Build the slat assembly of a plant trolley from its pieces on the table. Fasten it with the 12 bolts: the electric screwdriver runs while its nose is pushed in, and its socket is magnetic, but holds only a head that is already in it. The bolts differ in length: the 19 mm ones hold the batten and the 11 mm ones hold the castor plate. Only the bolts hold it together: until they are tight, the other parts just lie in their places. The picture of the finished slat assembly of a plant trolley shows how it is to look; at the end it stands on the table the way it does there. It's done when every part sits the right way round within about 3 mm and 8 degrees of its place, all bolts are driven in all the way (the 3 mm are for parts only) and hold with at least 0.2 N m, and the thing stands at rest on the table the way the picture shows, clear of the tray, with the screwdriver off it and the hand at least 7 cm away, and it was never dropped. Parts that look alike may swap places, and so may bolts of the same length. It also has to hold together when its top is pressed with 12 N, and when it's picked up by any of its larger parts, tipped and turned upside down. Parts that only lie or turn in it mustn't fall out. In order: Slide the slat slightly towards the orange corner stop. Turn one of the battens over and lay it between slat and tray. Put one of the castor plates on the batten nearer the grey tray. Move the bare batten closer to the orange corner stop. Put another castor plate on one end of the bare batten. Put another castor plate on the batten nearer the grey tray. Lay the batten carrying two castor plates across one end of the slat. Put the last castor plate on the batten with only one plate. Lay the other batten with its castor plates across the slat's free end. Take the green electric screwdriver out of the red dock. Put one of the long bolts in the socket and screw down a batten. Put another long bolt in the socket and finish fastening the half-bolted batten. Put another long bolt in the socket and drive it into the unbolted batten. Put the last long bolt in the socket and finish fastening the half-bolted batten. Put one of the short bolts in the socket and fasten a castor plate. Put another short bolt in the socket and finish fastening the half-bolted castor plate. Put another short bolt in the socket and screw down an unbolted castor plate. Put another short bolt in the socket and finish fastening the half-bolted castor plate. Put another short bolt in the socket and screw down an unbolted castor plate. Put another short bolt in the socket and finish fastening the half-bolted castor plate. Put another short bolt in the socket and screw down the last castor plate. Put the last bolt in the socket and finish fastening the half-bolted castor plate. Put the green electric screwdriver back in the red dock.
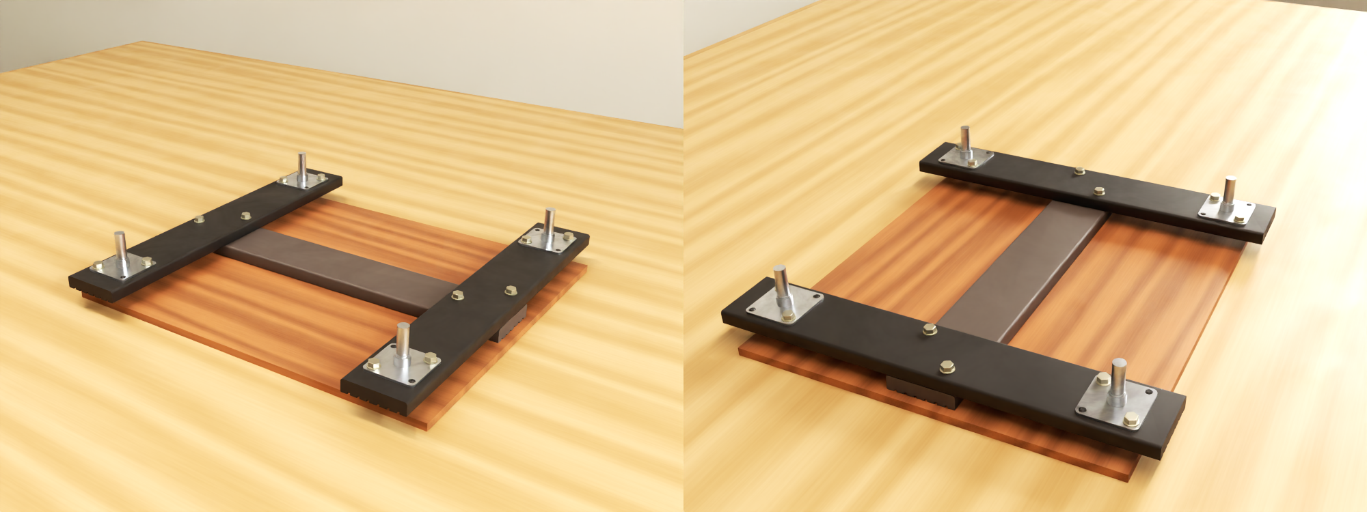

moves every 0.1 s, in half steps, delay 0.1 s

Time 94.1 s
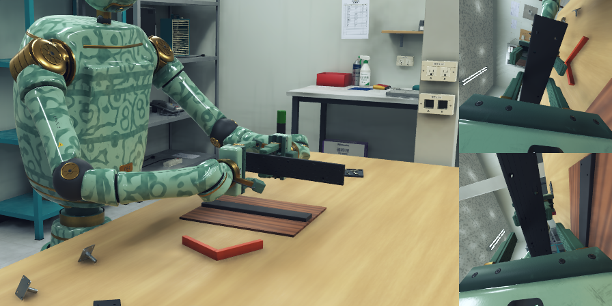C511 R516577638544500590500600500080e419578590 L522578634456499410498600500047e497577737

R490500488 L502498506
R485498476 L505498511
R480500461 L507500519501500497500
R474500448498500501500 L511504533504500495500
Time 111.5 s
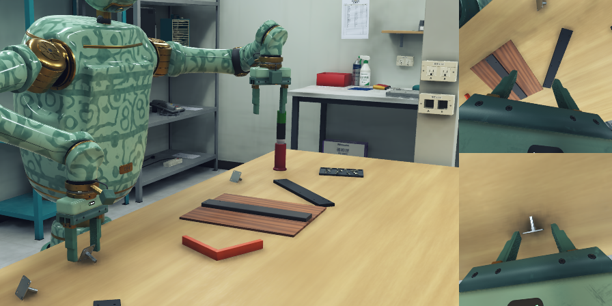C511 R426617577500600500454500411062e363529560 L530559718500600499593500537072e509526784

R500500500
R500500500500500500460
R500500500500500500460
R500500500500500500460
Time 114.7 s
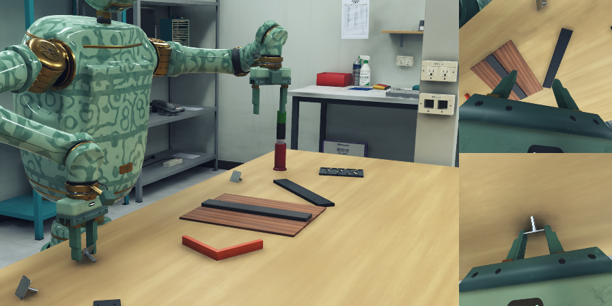C511 R426617578500600500454500411037e363530560 L530559718500600499593500537072e509526784

R502472503 L495502489497490502500
R505460504502498499500 L491506478492480505500
R511446507503494498500 L484514460486464511500
R520440513507486496500 L479520445482448516500
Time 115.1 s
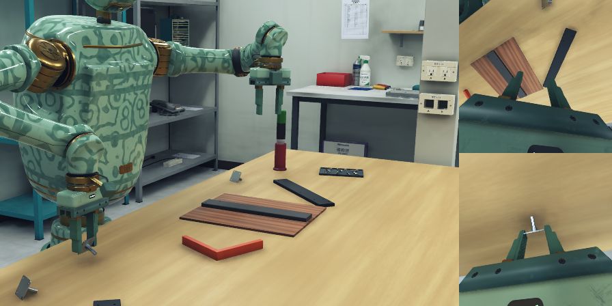C511 R426612578500600500454500411037e362527561 L530560716498600497590503543050e509526783

R539444528514476491500 L476524428479434523500e509528480
R556452540519466486500 L472528418478424528500
R571464550523458481500 L472530414477422535500
R581470558526452477500 L469530413480422539500
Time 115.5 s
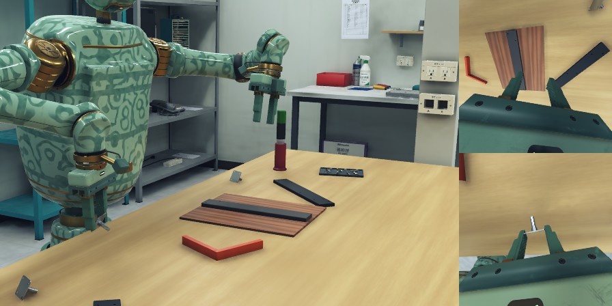C511 R434601583506599509469510405037e363526560 L525564702488597480561523576050e511531779

R586472562525448472500 L469528413482424542500
R588472565524448466500 L469526413482426547500
R585474564523450465500e551526494 L470524415485430552500
R584472565520452461500 L472522414487432555500
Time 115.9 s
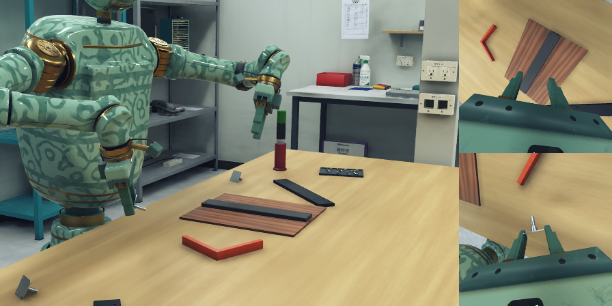C511 R451595596517594530508529405037e373533558 L519571684476588459504543590050e512537775

R585470564520454457500 L473520413490434559500
R585470564519454455500 L473522413492436562500e499550468
R584470563518456453500 L472524414495442567500
R583472561516460450500 L471524417495446567500
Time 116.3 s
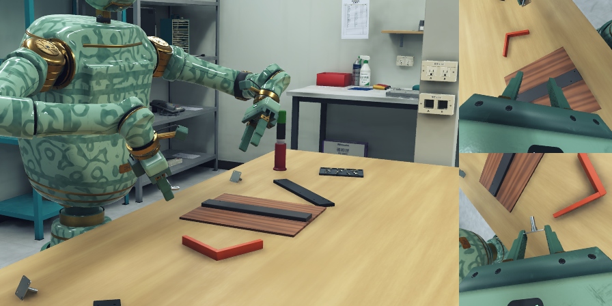C511 R469589609528581551548534419037e384540558 L513575666466573440446537576050e512545768

R584472558515464448500 L473520423497456559500
R582470559512466448500 L470520429498466549500
R576474554510470451500 L472516437498476534500
R564480545508476457500 L476512447498486520500
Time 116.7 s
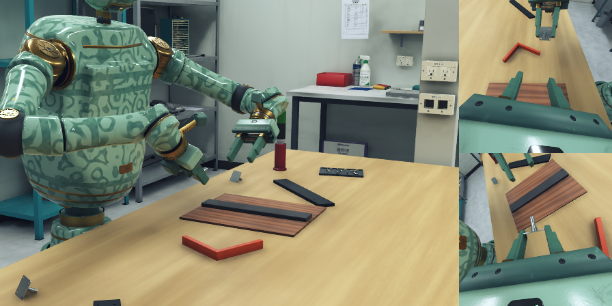C511 R486583622537563568578518440037e397550562 L507580650459556427415508553050e511554760

R545486533506484468500 L477510456499494510500
R527492521504492481500 L479510466
R513496509503496489500 L485506476
L491502486
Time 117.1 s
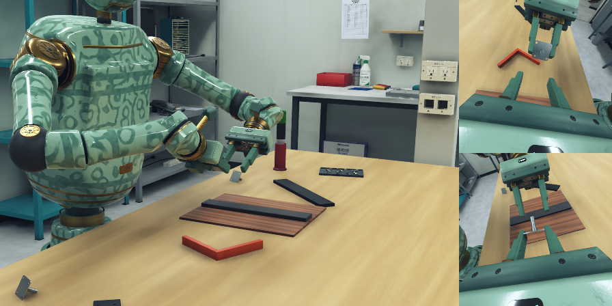C511 R496580628541552575587502452037e405558566 L503583641459551425412499548050e511558752

L496500493
R498500501
hold
hold
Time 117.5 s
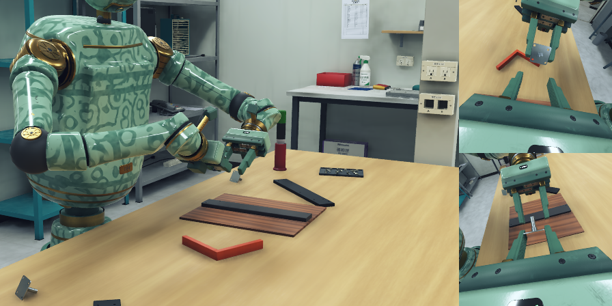C511 R497579629541550576588499453037e405558567 L502583638459551425412499547050e511559751

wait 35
L498498501498502497476
L498498501494508487500
L500498500487516475500
L499496498477526460500
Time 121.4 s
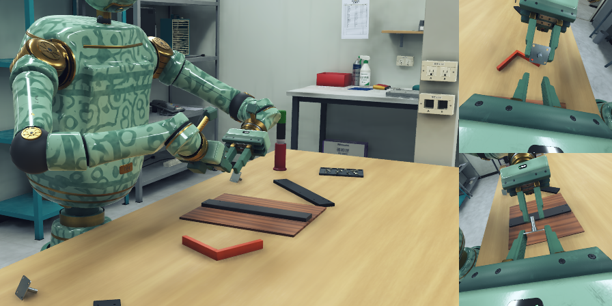C511 R497579629541550576588499453037e405558567 L502583638459551425413501548026e511559751

L500494500471536447500
L498492501467544436500
L499488498464548431500
L499490498461550427500
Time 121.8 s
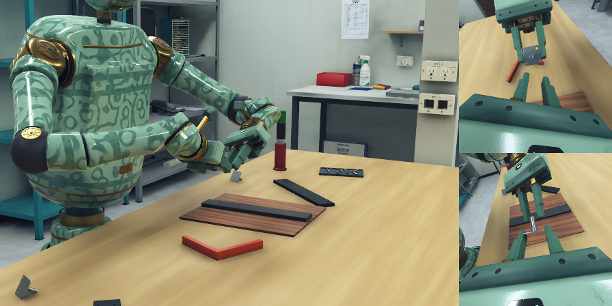C511 R497579629541550576588499453037e405558567 L502582638459551424435542563026e510561750

L499492498461550427500
L499490498461550427500
L497490499461548430500
L497490499460550428500
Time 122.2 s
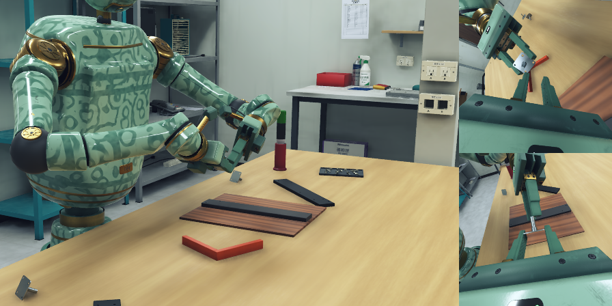C511 R497579629541550576588499453037e405558567 L502580637459552425491580559026e508564749

L497492499462550429500
L499492498462548429500
L499492498461548427500e488518489
L497490499461550427500
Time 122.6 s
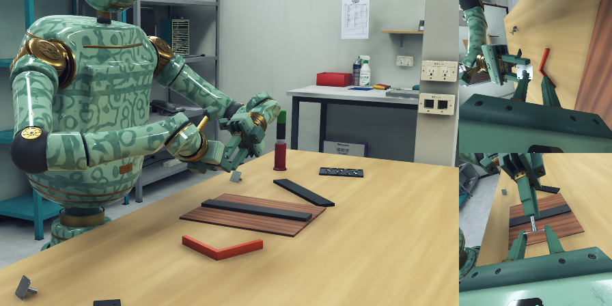C511 R497579629541550576588499453037e405558567 L501578637459551424550582528026e506567747

L497490499462550429500
L499490498462548429500
L497492499461548427500
L497490499461550427500
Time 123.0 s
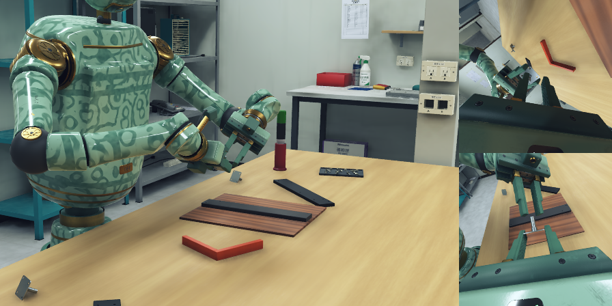C511 R497579629541550576588499453037e405558567 L501577637459551425587546484026e504570745

L499492498462550429500
L501492497461550427500e488514484
L499492498461548427500
L497490499461548427500
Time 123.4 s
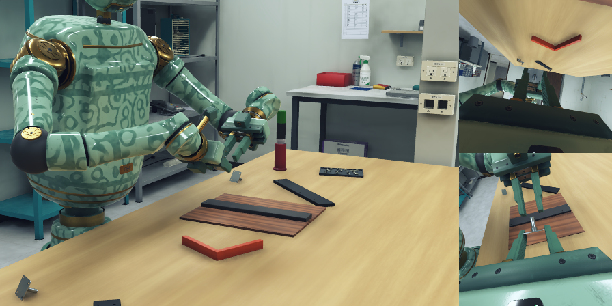C511 R497579629541550576588499453037e405558567 L501575637459551425584490447026e502572743

L497492499462550429500
L499494498462550429500
L499492498462548429500
L497492499462548429500e489512486
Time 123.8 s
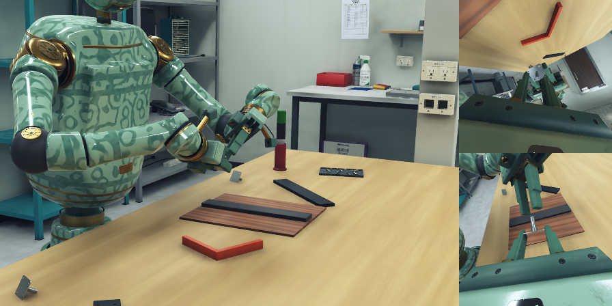C511 R497579629541550576588499453037e405558567 L501574636459552425543438434026e501574740

L497494499466544434500
L494498494470538445500
L493502488480528461500
L489508483488516477500
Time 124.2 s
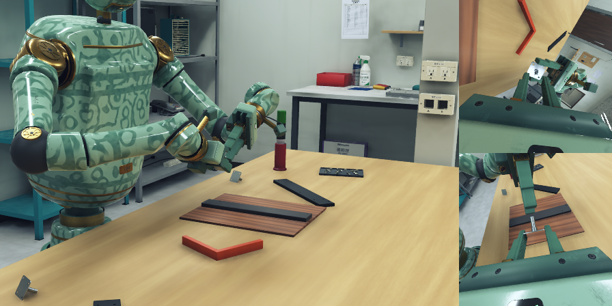C511 R497579629541550576588500453037e405558567 L500573636459552425489415448026e498576737

L488510481494506490500
L489512483498502497500
L491508486
L494506490
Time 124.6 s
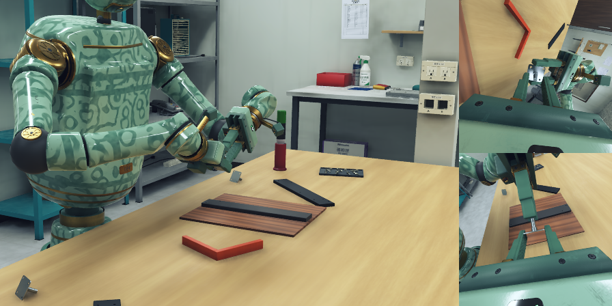C511 R497579629541550576588499453037e405558567 L498575632459552425475415454026e496578734

L496504493
hold
L497500499500500500474
L498498501
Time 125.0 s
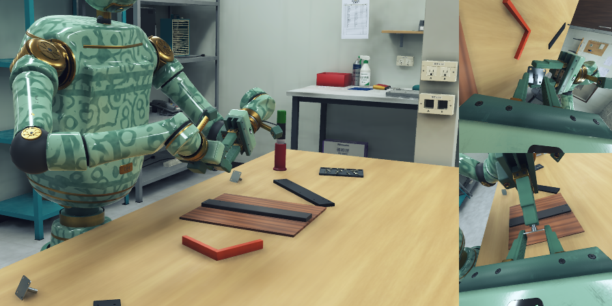C511 R497579629541550576588499453037e405558567 L497576631459552425475415454026e496578733

hold
hold
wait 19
R498500501498500501525
hold
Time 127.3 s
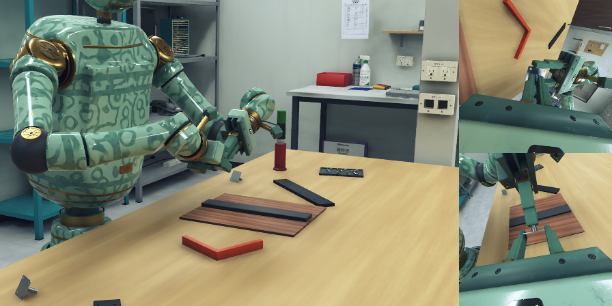C511 R497579629541549576588499453037e405558567 L497576631459552425475415454007e496578733

hold
R500498500
hold
hold
R495496496 L501498502
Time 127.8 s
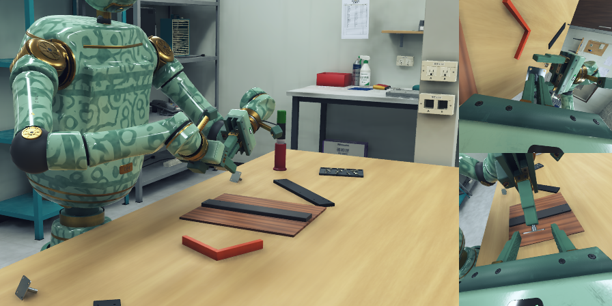C511 R497579629541550576588500453062e405558567 L497576631459552425475415454007e496578733

R490490488e487486491 L504494507
R482484476 L510490515503498501500
R477474463 L514488526504498500500
R469472451493500504500 L526494541510496501500e517488527
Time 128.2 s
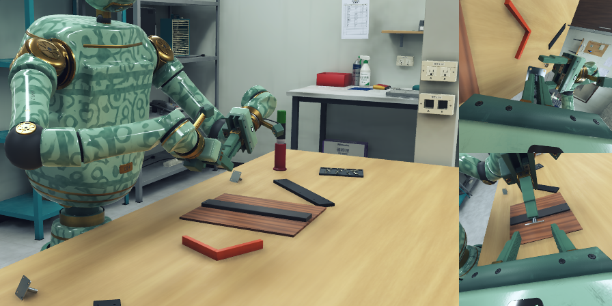C511 R494577625541550576588499453062e403556565 L499575633460553425476415453007e497577734

R462470443483500511500 L538502557521492503500
R455470436470500516500 L546512570531488504500
R448470429459500521500 L556524581538484504500
R439472422449500527500 L562530587542480502500
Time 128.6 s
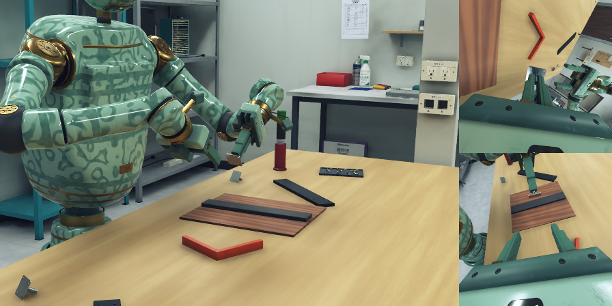C511 R486571613537564567588499452062e396547560 L507576645464564432481424438007e502573742

R436472417444500531500 L563530588542478502500
R434468414440500533500 L563530588543476501500
R435466411440500533500 L561532589542476499500e518460540
R437466415443500533500 L565534592541474498500
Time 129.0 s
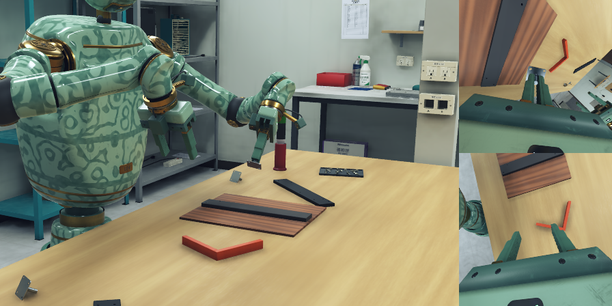C511 R473565596521591536588499452062e394532557 L520583663472581449494446416007e508563753

R443470425450500529500 L565534592540472496500
R456476441458498524500 L567532592541472493500
R468482456470498516500 L566528593540472492500
R480488475482500509500 L566528593537470491500
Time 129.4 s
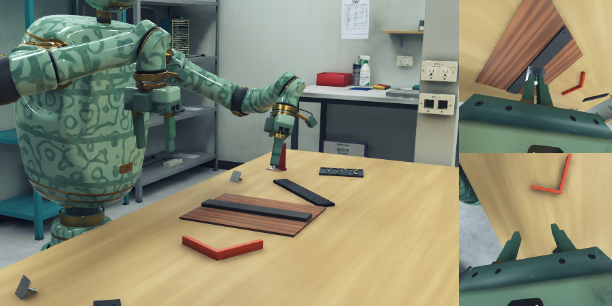C511 R462559582503600505588500453062e394523556 L534590682483594470511471405007e511555761

R492494491492500505500 L565528592536470489500
L559530583533472489500
R500500500 L552532571529476489500
L537528552522482491500
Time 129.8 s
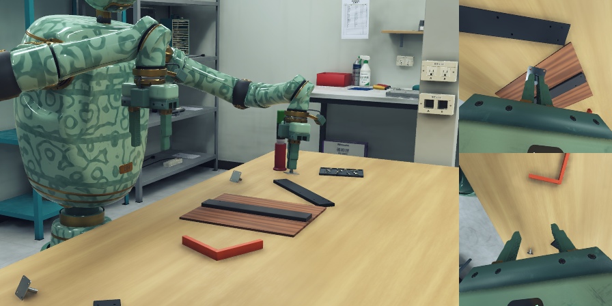C511 R461558580500600499588500453062e395520556 L547596700494599491530493405007e512550766

L524520534515488493500
L512512519507494496500
L504506507
hold
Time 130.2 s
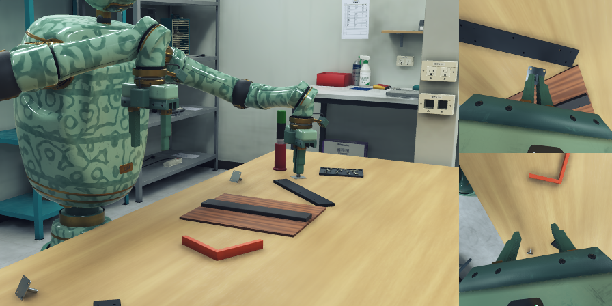C511 R461559580500600499588500453062e395520556 L552600706498600500537501407007e511550766

hold
hold
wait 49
L502500499
L503502493
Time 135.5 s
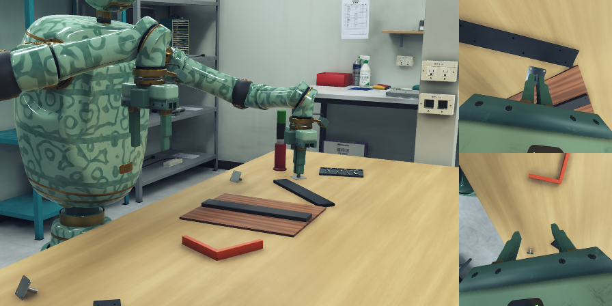C511 R461559580500600499588500453062e395520556 L552600706498600500537500407007e511550766

L505508485
L508514476
L512522466
L514526458
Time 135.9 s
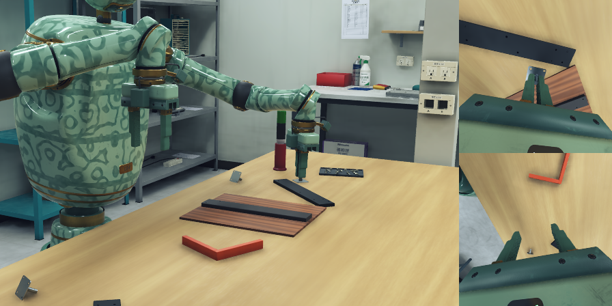C511 R461559580500600499588500453062e395520556 L553603702498600500537501407007e512551763

L515528455
L512524459
L509518466
L507512477
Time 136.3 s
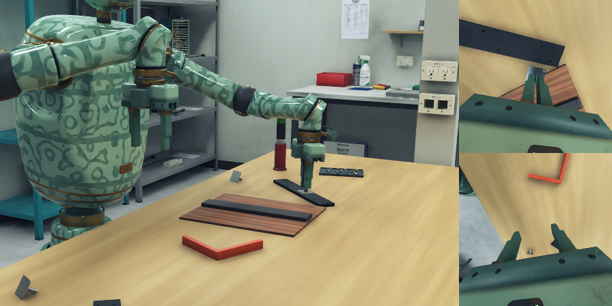C511 R461559580500600499588500453062e395520556 L556608694498600500537501407007e513554752

L504506488
L502502496499500498500
L499500498
hold
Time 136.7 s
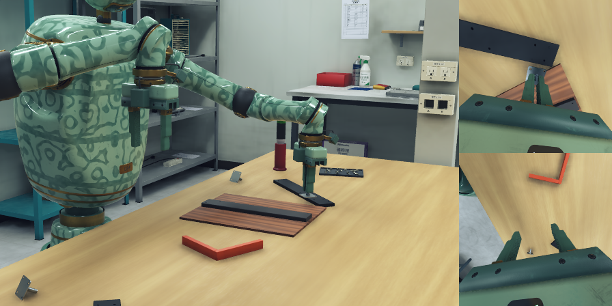C511 R461559580500600499588500453062e395520556 L557610691499600500537500407007e513555749

hold
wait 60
L505500504
L513500506
L525500510
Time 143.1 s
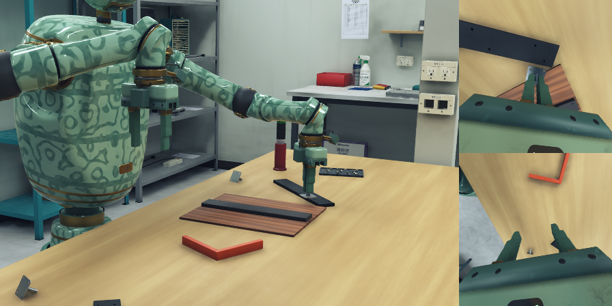C511 R461559580500600499588500453062e395520556 L558610692499600500537500407007e513555749

L535500514
L538500516
L534502516
L523508514
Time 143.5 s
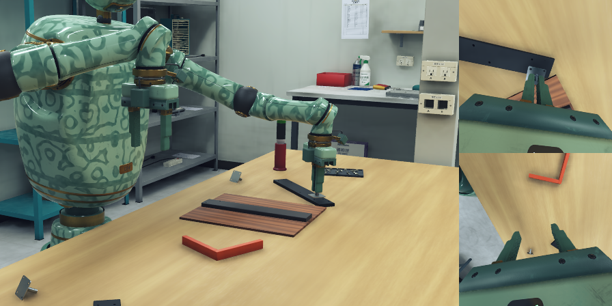C511 R461559580500600499588500453062e395520556 L565610694498600499537500407007e514554746

L515510509501500497500
L507508503
L500504500
hold
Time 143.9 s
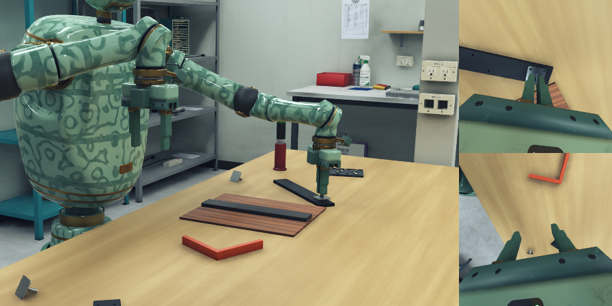C511 R461559580500600499588500453062e395520556 L568612696499600500536500407007e514554745

hold
L500500500
hold
hold
hold
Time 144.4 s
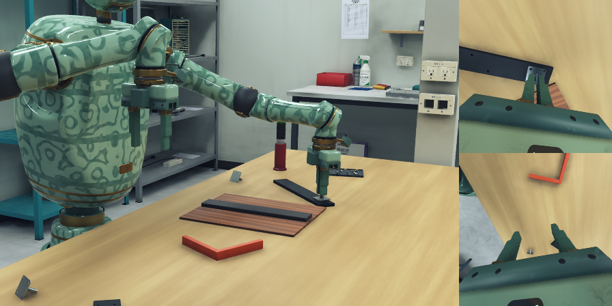C511 R461559580500600499588500453062e395520556 L567613696499600500537500407007e514554744

hold
L498500501
L498504501
L498506501
L500504500
L500502500
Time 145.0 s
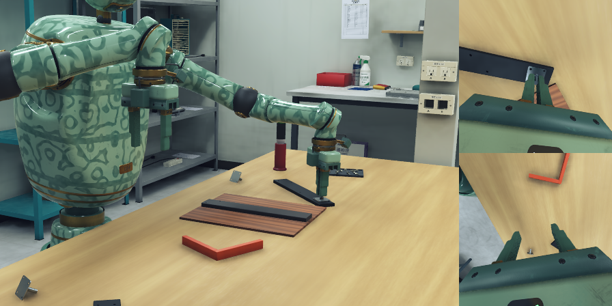C511 R461559580500600499588500453062e395520556 L567614696499600500537500407007e514554744

L498502501
L498502501
L500504500
hold
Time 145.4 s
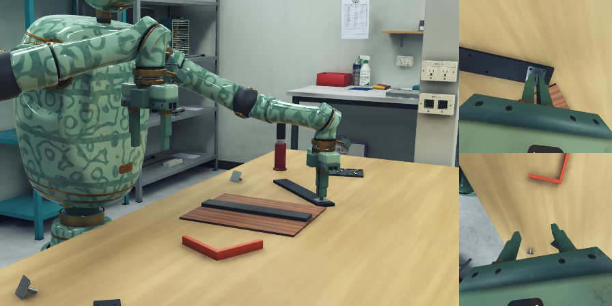C511 R461559580500600499588500453062e395520556 L567614696499600500537500407007e514554744

L500498500
hold
hold
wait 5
L498500501500500500537
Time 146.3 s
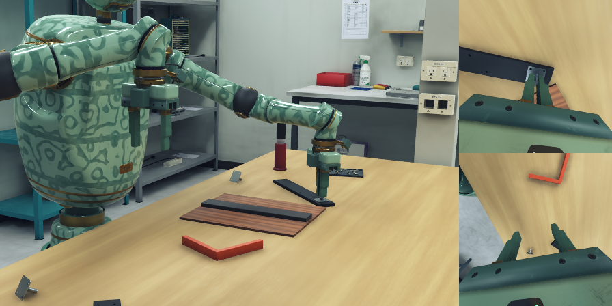C511 R461559580500600499588500453062e395520556 L567614696499600500537500407007e514554744

hold
hold
hold
hold
